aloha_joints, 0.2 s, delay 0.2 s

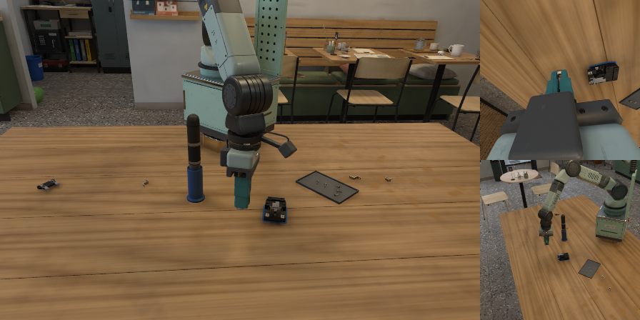R joints -32 56 22 91 -34 36 135, 381 365 102, 6 3 -100, -89 -45 -7, 7. Camera 868 742 508, -70 -55 -45, -63 77 3
[-0.558, 0.975, 0.379, 1.590, -0.585, 0.624, 2.356, 0.07]

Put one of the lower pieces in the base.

[-0.957, 0.953, 0.180, 1.683, -0.688, 0.739, 2.703, 0.00]
